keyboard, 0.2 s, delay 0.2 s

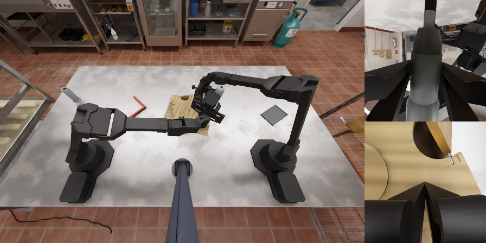R 81 603 513, -34 94 7, 21 0 98, 0. L 157 458 377, 54 26 80, -82 -5 57, 29. Head 0 60. Camera 1412, 0 87 50, 100 0 0

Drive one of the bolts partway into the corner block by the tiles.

L> a3 r5 l1 x10
